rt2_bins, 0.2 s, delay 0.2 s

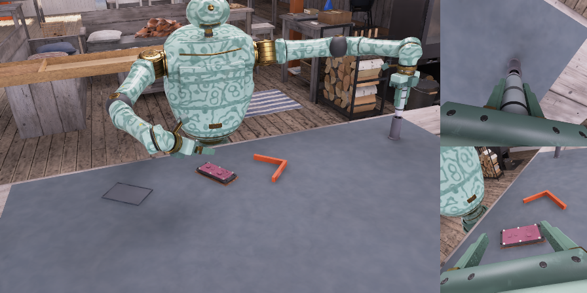R 540 -122 904, -54 68 -50, 78 63 1, 100. L 422 709 920, 1 0 -100, -30 95 0, 31. Base. Camera 1671 -249 1503, -87 15 -47, 20 98 -5

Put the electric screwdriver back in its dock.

0 128 128 128 128 128 128 23 129 128 126 128 128 128 205 128 128 128
